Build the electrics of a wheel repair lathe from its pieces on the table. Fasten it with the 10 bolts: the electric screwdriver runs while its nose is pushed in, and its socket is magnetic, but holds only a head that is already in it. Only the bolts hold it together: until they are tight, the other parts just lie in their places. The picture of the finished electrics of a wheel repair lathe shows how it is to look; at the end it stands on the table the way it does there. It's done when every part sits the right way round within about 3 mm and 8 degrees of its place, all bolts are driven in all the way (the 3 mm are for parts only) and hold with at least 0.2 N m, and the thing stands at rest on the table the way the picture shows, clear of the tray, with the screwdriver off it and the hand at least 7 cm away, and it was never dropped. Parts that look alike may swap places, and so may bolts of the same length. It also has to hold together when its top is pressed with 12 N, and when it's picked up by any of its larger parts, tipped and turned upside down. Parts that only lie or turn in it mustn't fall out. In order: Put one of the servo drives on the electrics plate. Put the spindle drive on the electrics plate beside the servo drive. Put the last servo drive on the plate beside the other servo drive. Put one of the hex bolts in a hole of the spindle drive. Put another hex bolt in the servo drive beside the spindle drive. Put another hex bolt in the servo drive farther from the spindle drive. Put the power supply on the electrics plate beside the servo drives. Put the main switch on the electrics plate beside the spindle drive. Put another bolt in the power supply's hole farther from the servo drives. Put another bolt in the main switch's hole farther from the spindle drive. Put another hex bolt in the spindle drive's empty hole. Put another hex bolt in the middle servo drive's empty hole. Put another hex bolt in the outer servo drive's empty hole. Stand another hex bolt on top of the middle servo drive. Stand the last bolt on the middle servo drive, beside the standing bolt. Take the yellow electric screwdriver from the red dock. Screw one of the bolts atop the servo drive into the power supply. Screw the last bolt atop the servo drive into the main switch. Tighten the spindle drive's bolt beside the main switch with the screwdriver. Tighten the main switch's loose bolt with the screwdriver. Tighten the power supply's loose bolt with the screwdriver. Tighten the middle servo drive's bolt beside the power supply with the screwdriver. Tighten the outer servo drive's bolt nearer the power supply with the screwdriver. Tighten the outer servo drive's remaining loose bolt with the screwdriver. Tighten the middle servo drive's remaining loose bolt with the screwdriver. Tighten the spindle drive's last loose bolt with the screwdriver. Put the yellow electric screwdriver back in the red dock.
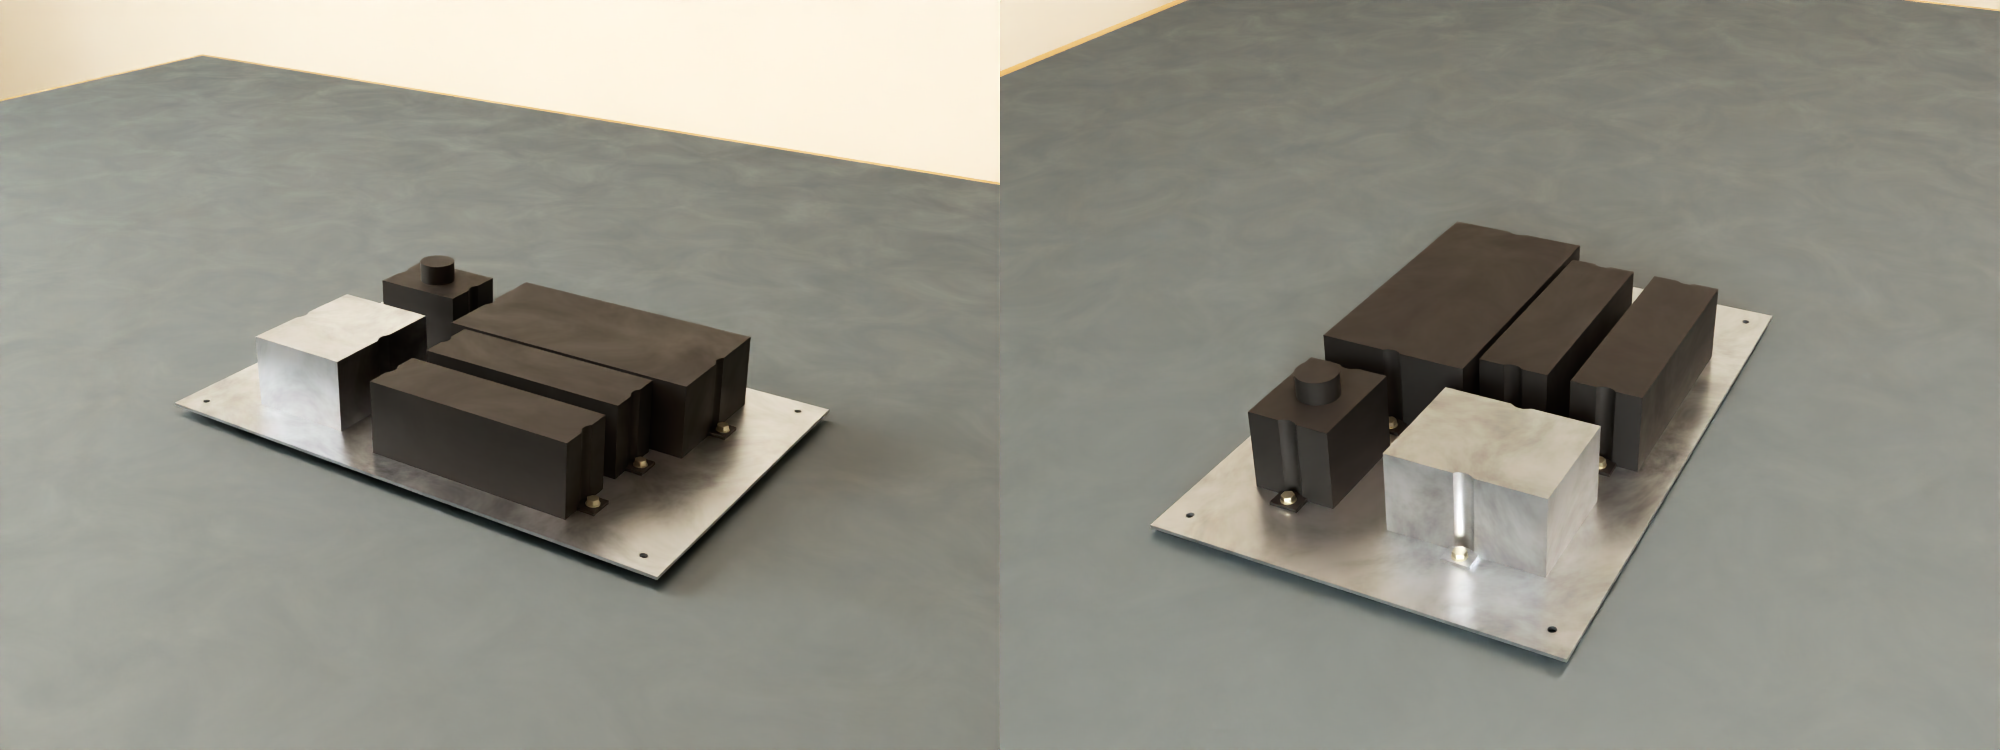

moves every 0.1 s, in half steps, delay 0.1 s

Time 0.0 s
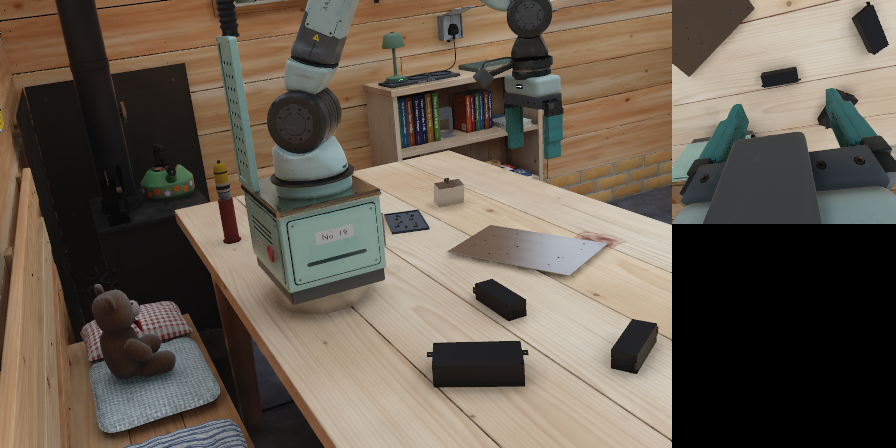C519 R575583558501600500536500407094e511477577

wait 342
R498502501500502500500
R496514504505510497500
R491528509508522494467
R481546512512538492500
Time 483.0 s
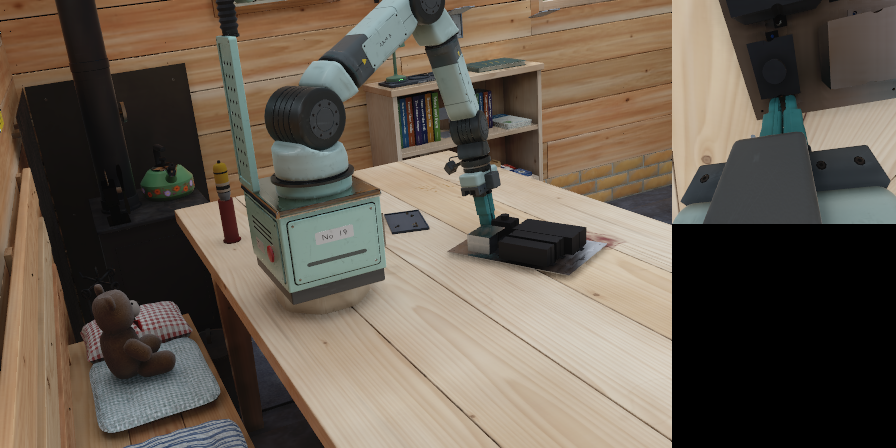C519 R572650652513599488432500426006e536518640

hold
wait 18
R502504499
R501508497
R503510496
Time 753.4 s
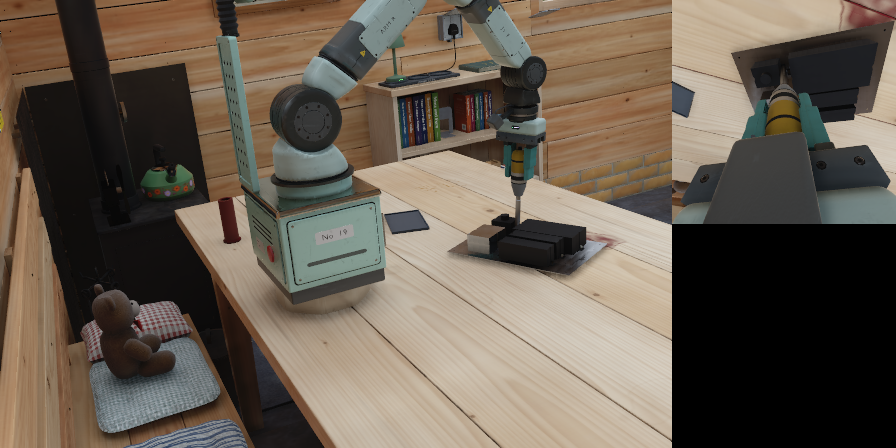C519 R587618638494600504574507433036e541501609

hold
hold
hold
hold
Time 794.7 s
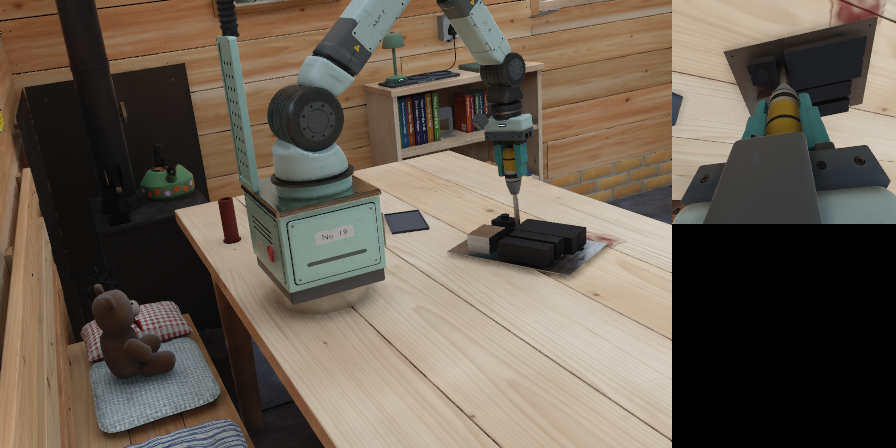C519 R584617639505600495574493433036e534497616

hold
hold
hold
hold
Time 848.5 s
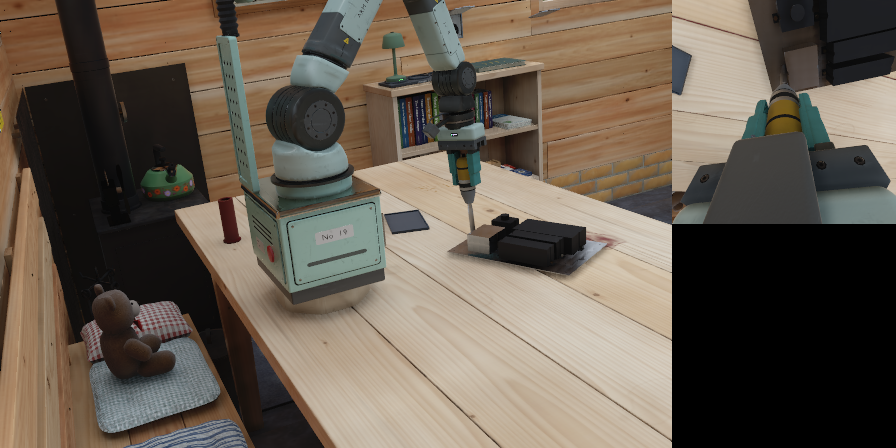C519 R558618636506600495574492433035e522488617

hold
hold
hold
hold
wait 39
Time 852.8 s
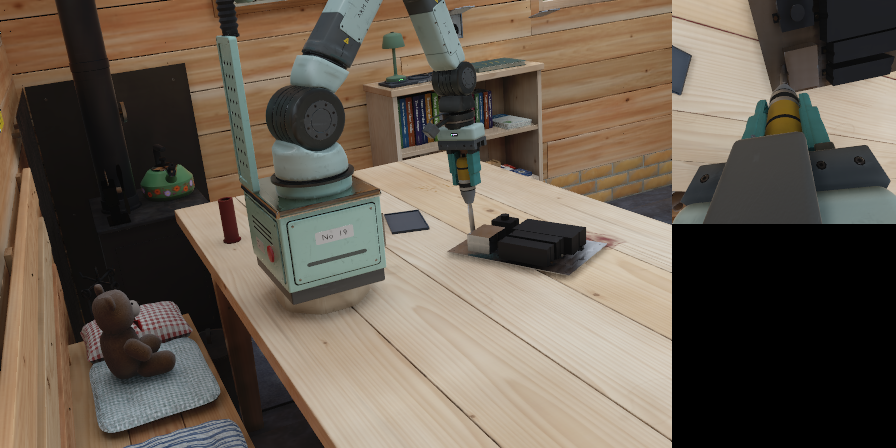C519 R558618636506600495574492433035e522488617

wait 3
R500500500
R501500497502500504500
hold
R501500497502500504500
R503500496502500504500
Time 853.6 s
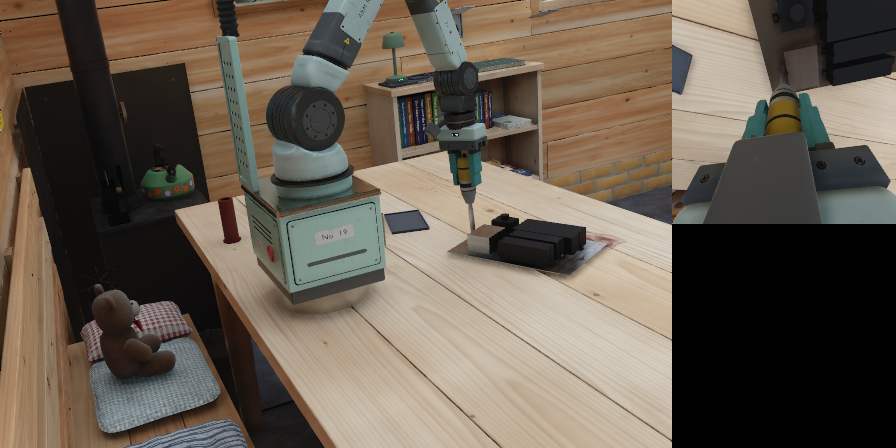C519 R558618636505600496574494433035e523488616

R503500496502500504500
hold
R500500500501500502500
hold
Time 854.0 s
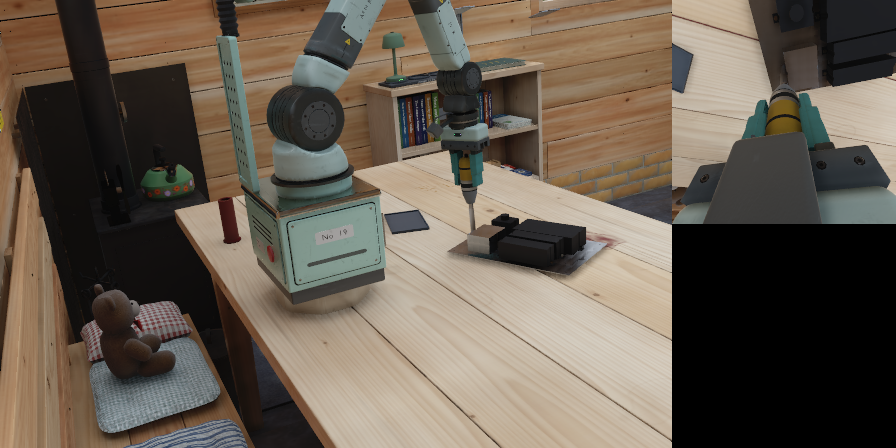C519 R559618635503600498574496433035e524488614

hold
hold
hold
hold
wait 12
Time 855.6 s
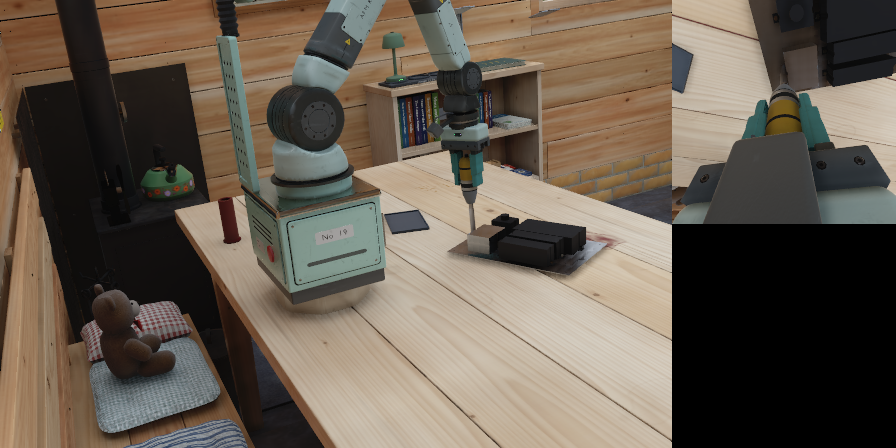C519 R559618635503600498574496433035e524488614

R500502500
R500504500
R500508500
R500508500
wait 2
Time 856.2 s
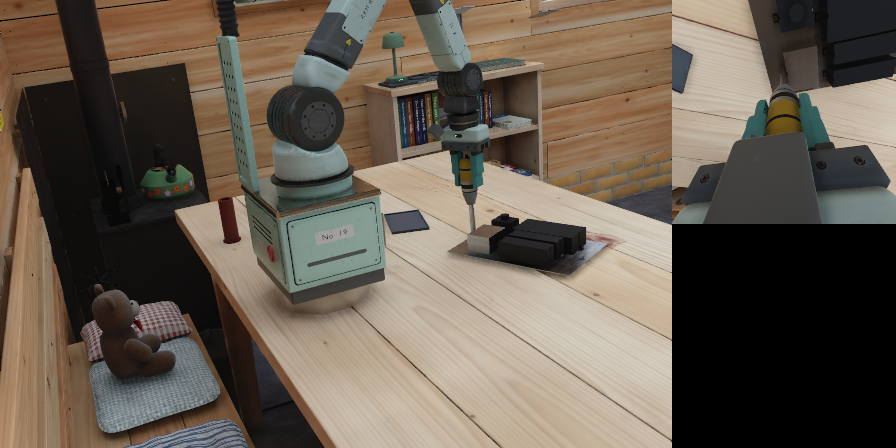C519 R559619635503600498574496433035e525489614

hold
hold
hold
hold
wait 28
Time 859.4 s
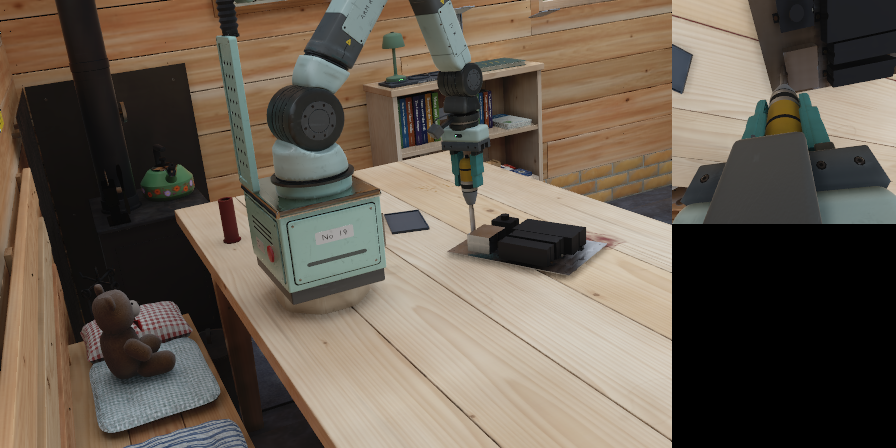C519 R559619635503600498574496433035e525489614

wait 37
R498498501
R498492501
R498490501
R497486504
R496486504
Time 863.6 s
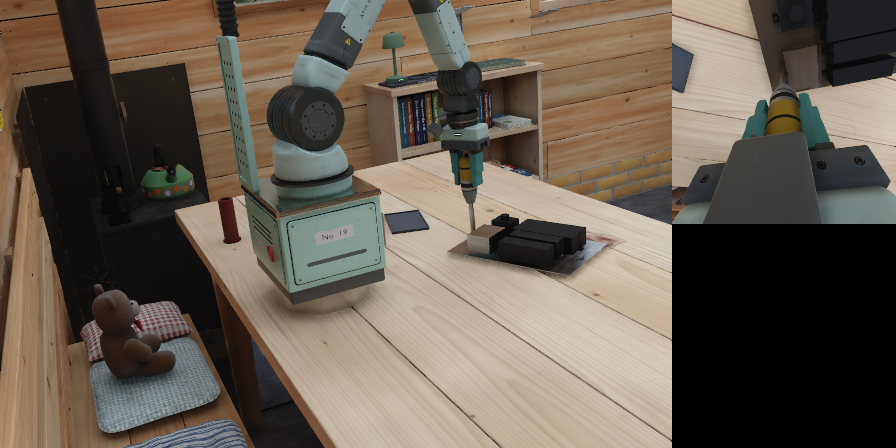C519 R559618635503600498574496433035e524488614

R494490505
R487496511
R485502514
R489506510
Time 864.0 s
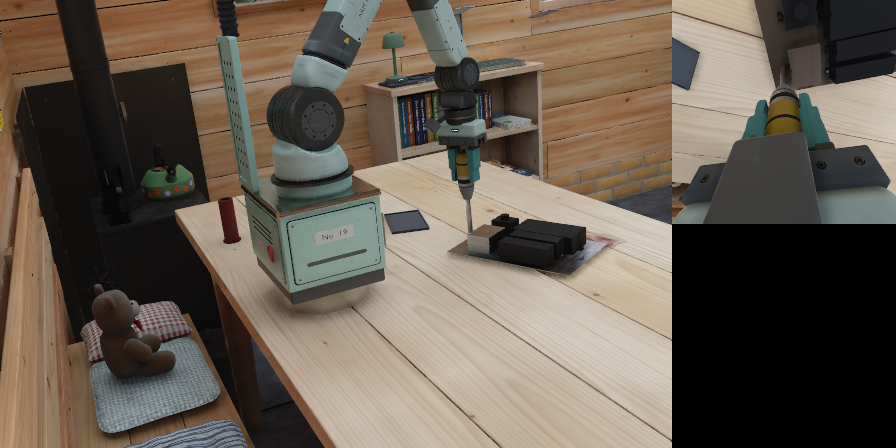C519 R557616637503600498574497433035e522487614

R496510504
R498508501
R500506500
R502506499
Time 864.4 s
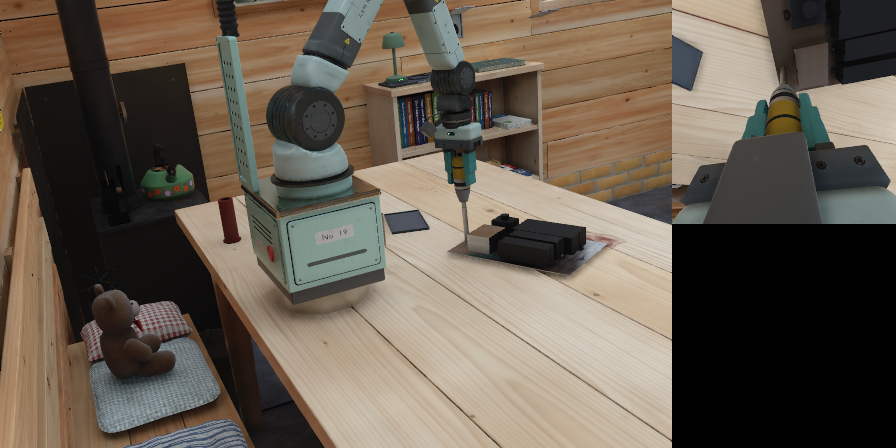C519 R555618638503600498574497433035e523488616

hold
R500502500
hold
hold
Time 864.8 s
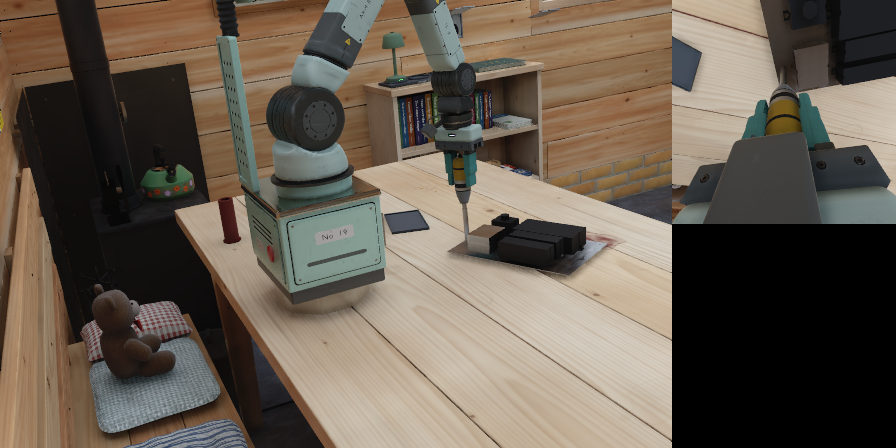C519 R555619638503600498574497433035e523488616

R500502500
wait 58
R500498500
R499492498
R501486497
R502484499
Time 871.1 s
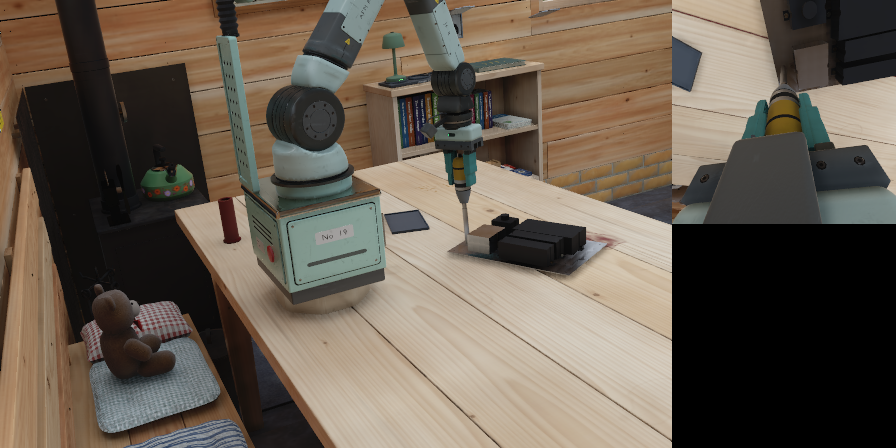C519 R555618638503600498574497433035e523488616

R501478502
R500468500
R500462500
R500460500
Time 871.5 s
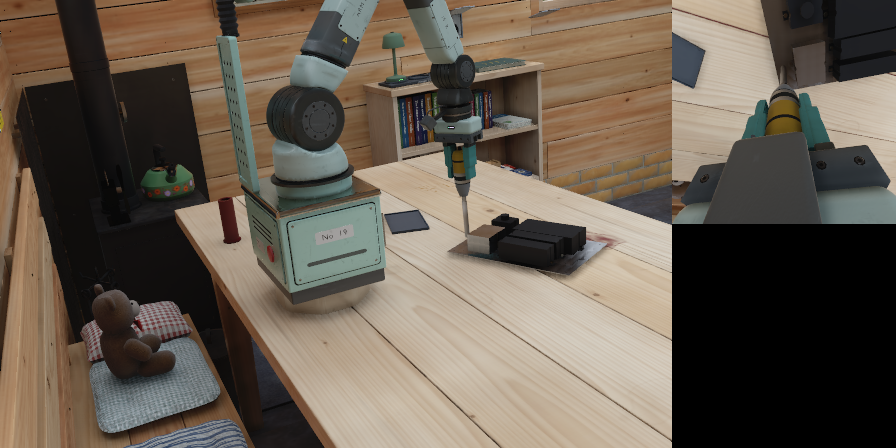C519 R555615638503600498574497433035e520485613

R500458500
R504458498
R518454491499500498500
R540450478497500499500
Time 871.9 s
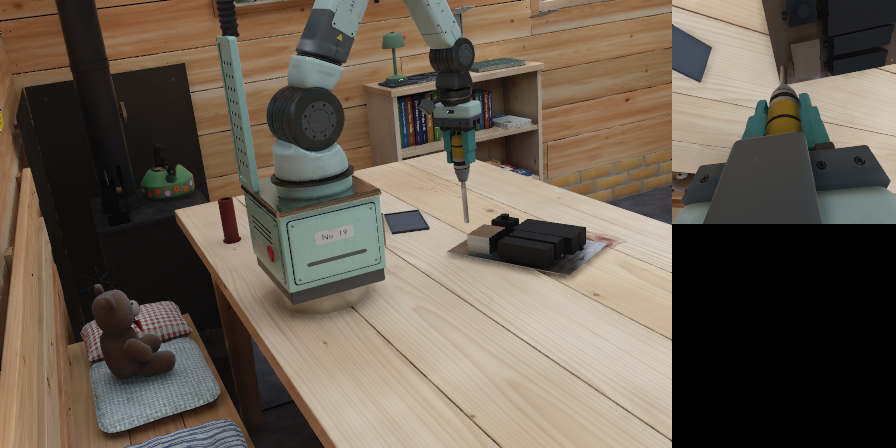C519 R556605638503600498574497433035e515481609

R560460468497500499500
R571484463497500499500
R567506464496500497500
R553524472
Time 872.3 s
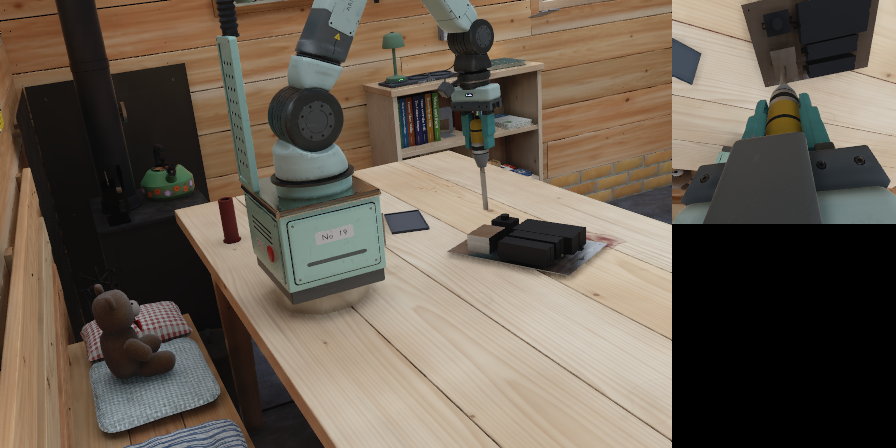C519 R568597632503600496574495433035e516481605

R537534480
R520534490499500498500
R509524496
R502510499
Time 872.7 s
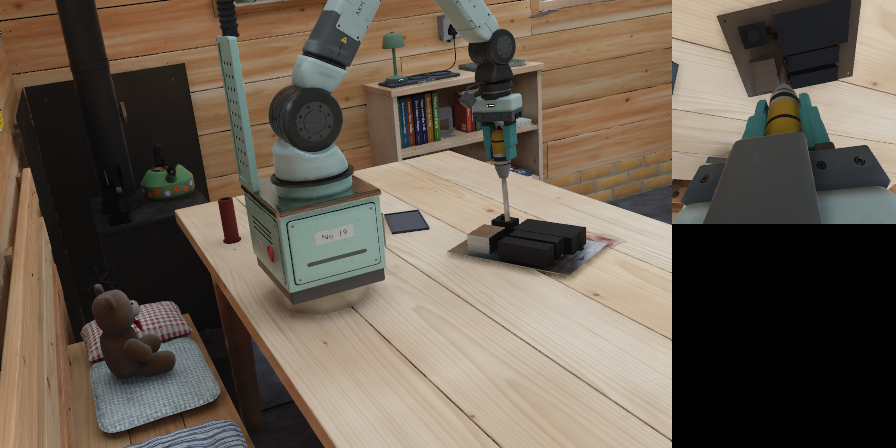C519 R576604627505600495574493433035e524486606

hold
hold
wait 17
R499500498
R497504495
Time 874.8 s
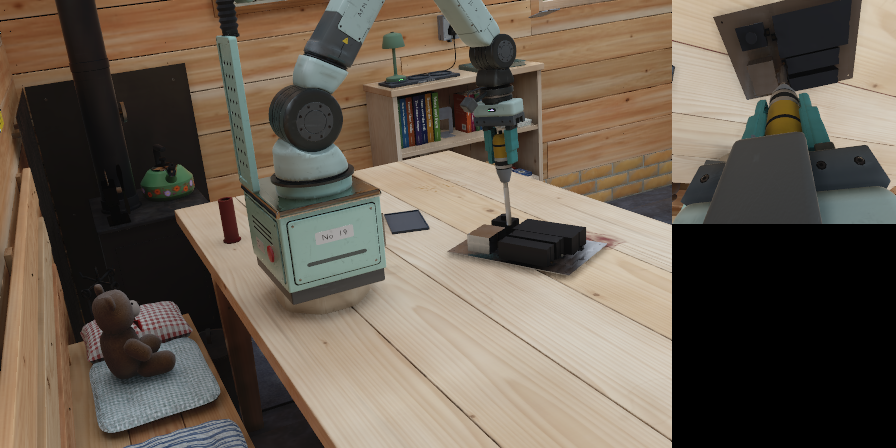C519 R576606627505600495574493433035e525486606

R495512494
R497522495
R500530496
R501532497
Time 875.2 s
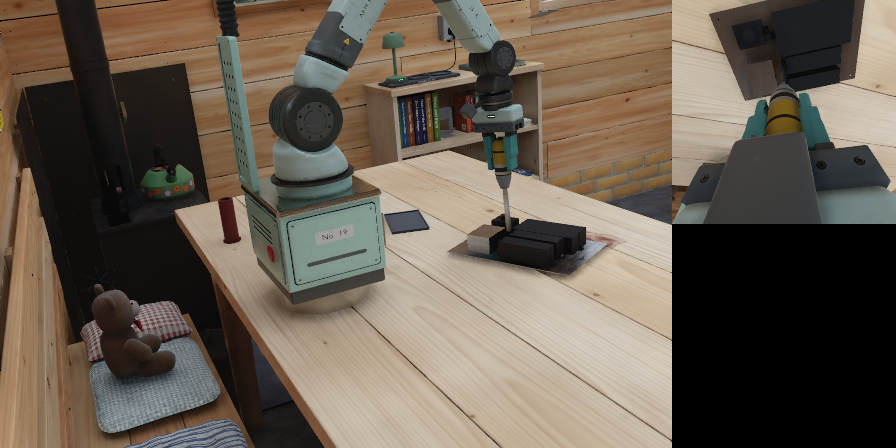C519 R576610626505600495574493433035e526487607

R502530499
R502522499
R502512499
R500504500
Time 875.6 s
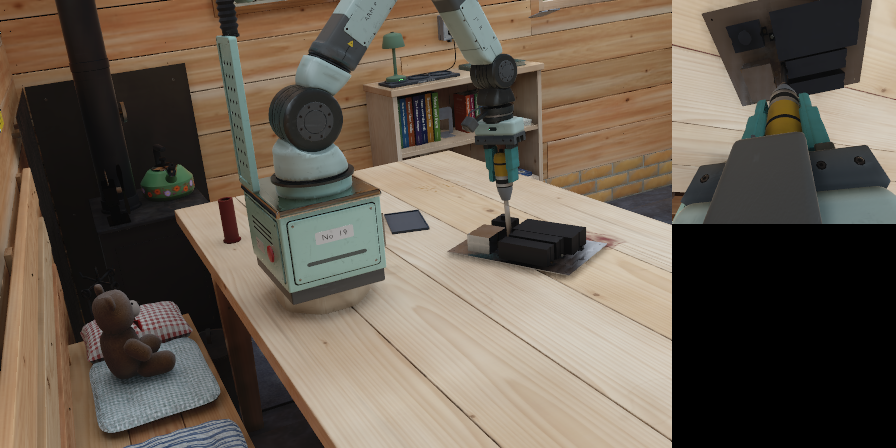C519 R576615625505600495574493433035e530491608

hold
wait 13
R501500502
hold
R502502499
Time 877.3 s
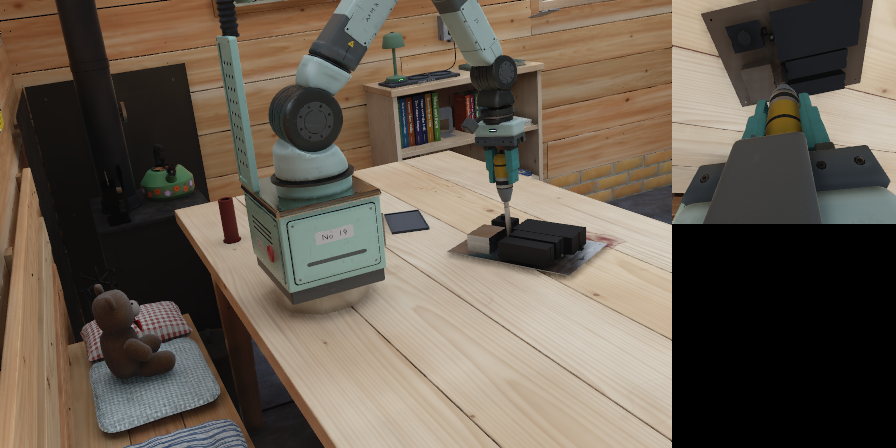C519 R576616625505600495574493433035e531491609

R502506499
R500506500
R498504501
R498506501
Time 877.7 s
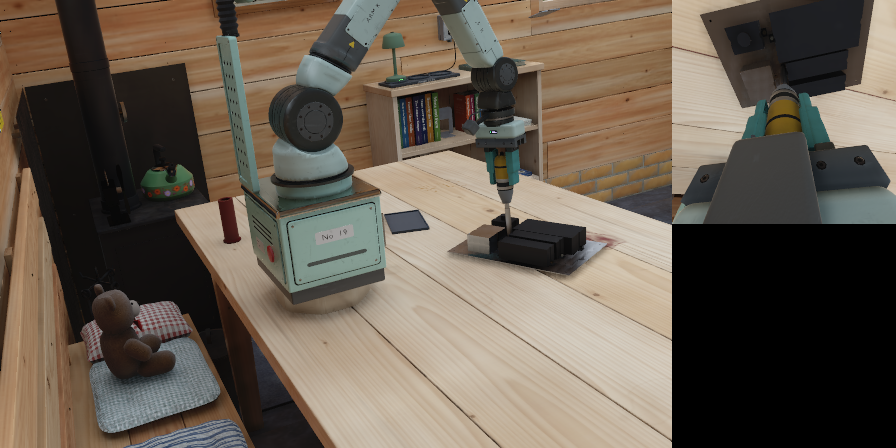C519 R576617625505600495574493433035e531492609

R499508503
R498510501
R497512499
R499512498
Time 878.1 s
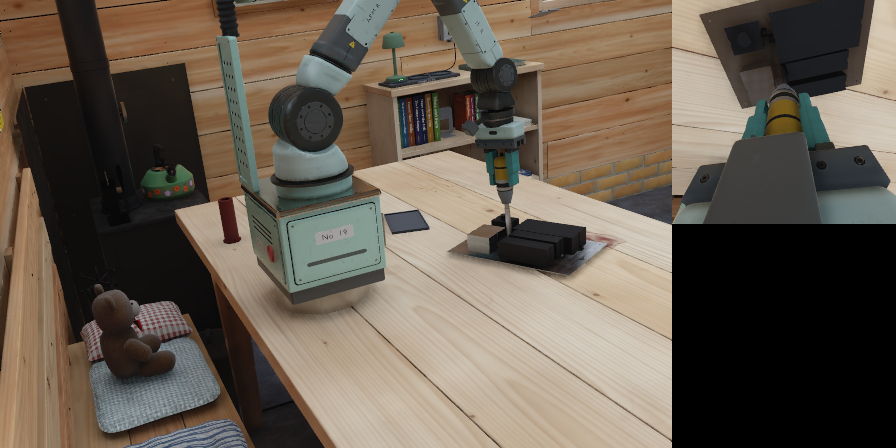C519 R576618626505600494574493433035e531492610

R499508498502500499500
hold
hold
hold
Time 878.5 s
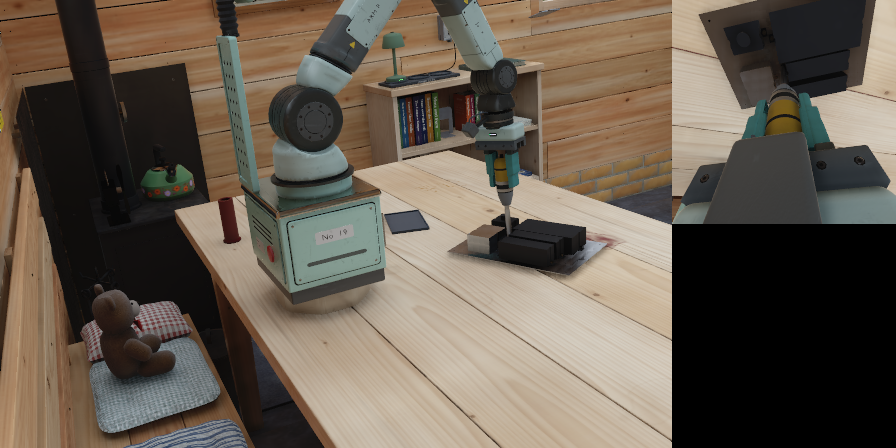C519 R576618625505600495574493433035e532492609

hold
hold
hold
hold
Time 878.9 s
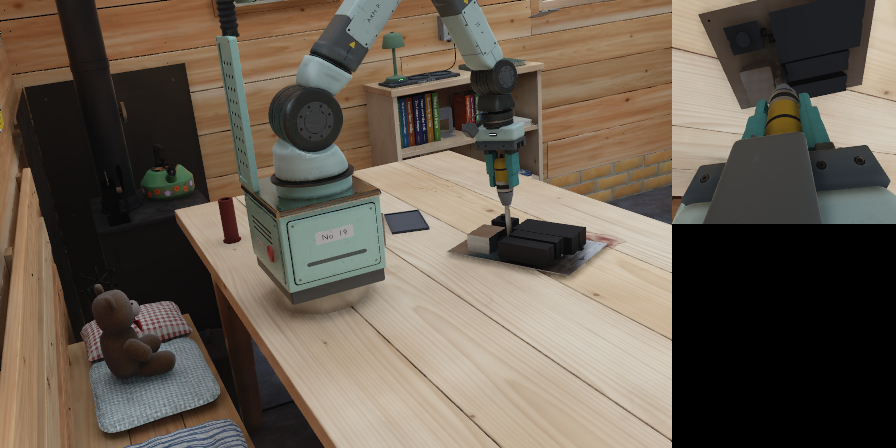C519 R576618625505600495574493433035e532492609

R498506501
hold
hold
hold
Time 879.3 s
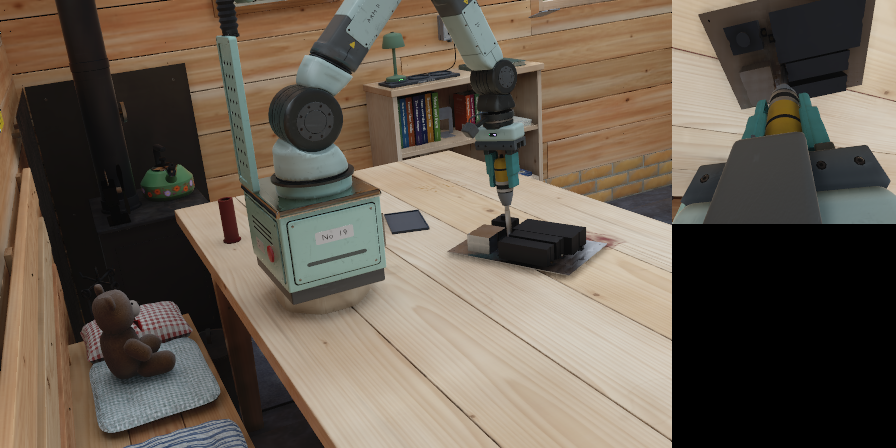C519 R576618625505600495574493433035e532492609

hold
R500506500
hold
R500506500
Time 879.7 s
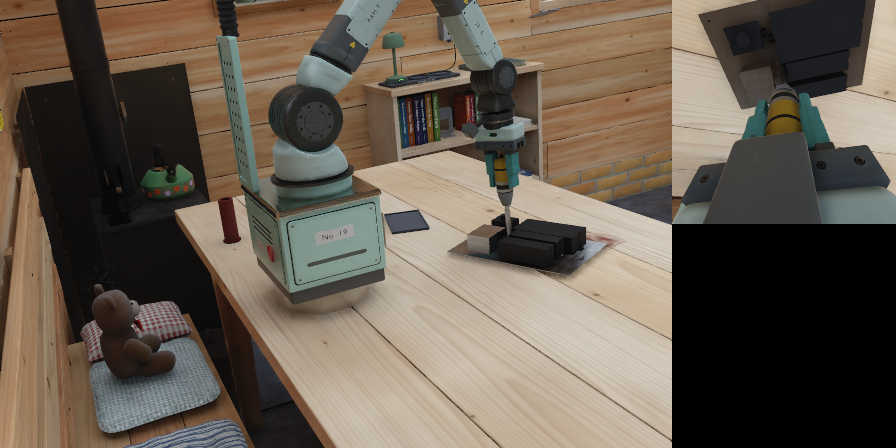C519 R576618625505600495574493433035e532492609

hold
R500508500
hold
hold
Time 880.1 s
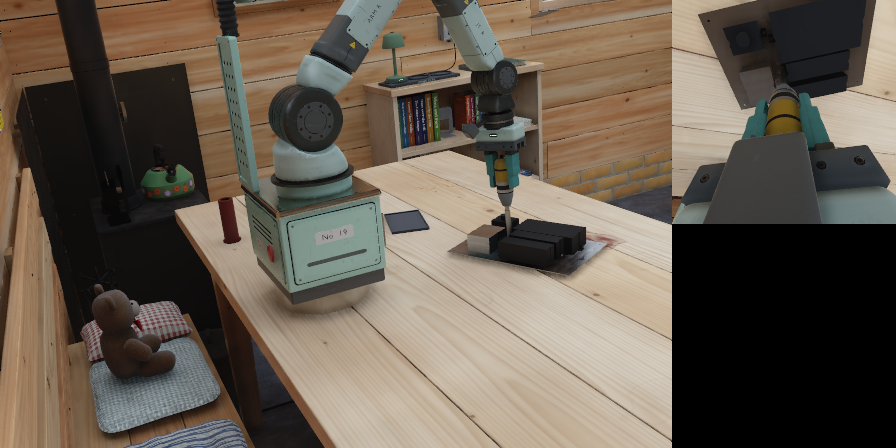C519 R576619625505600495574493433035e532493609

R500504500
hold
R499506498
hold
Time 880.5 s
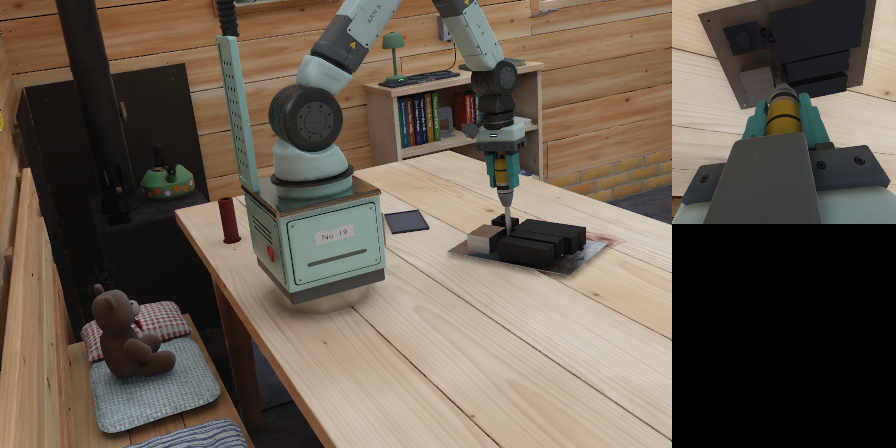C519 R576619625505600495574493433035e532493609

R500506500
R500506500
hold
R500506500
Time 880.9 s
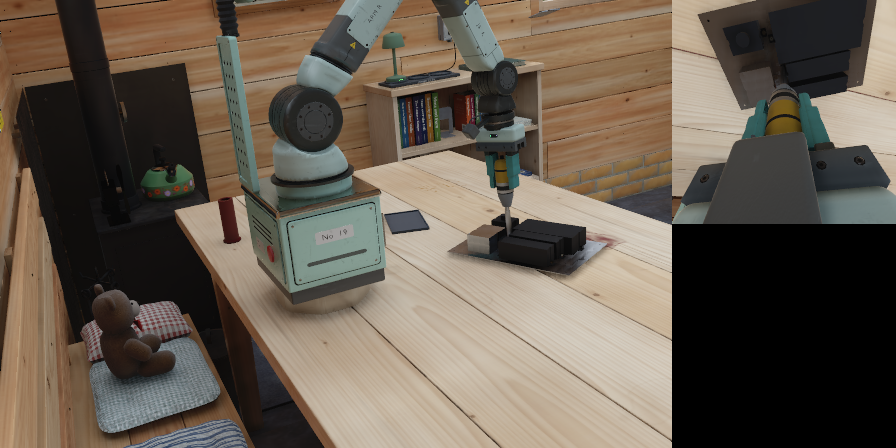C519 R576619625505600495574493433035e532493609

hold
hold
R500508500
hold
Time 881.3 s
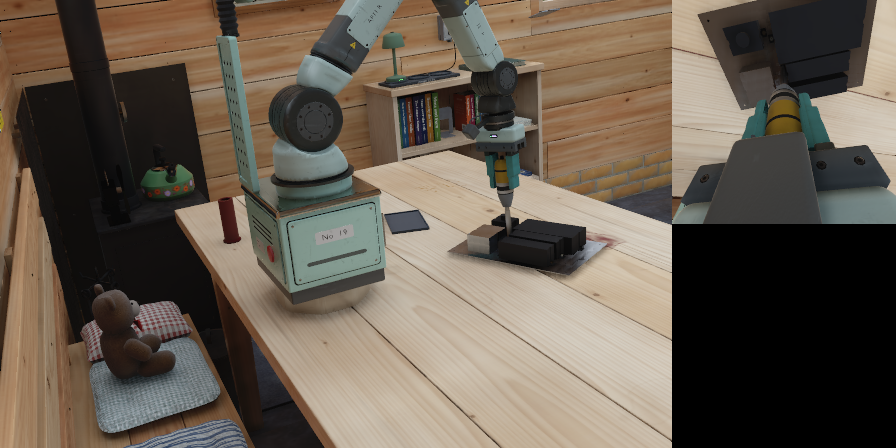C519 R576619625505600495574493433036e532493609

R499506498
hold
hold
R500506500
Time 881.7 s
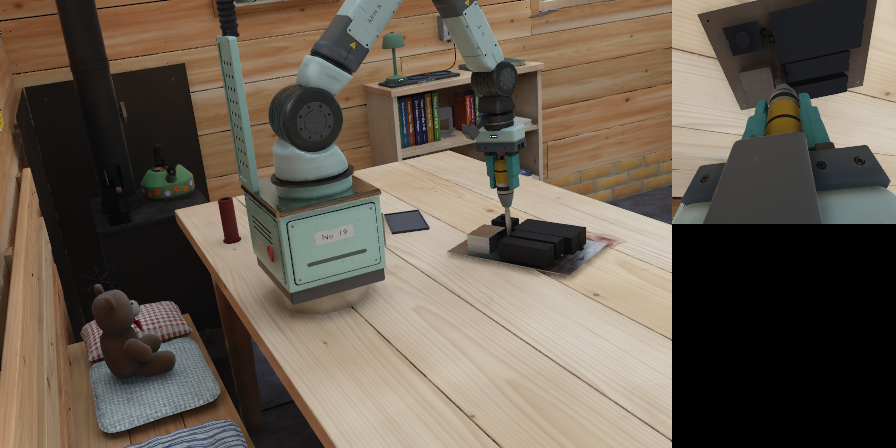C519 R576619625505600495574493433036e532493609

hold
hold
hold
hold
R500508500
hold
R500506500
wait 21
R500504500
R500498500
R498494501
R498492501
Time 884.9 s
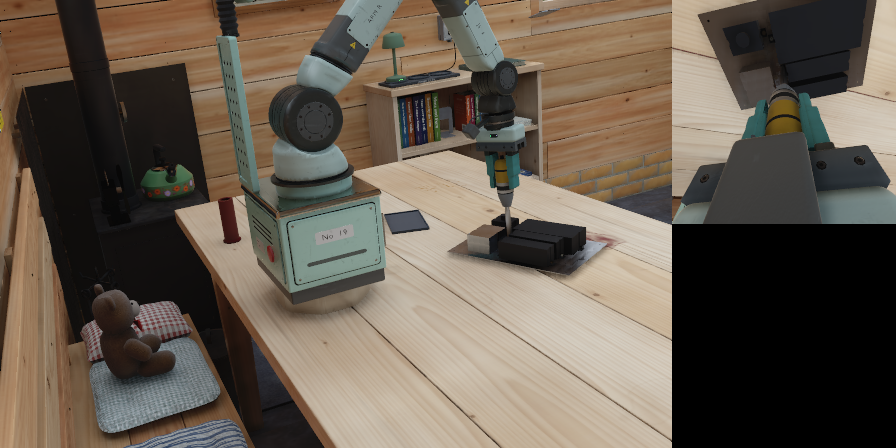C519 R576619625505600495574493433036e532493609

R498480501
R496462502
R496456502
R498456501
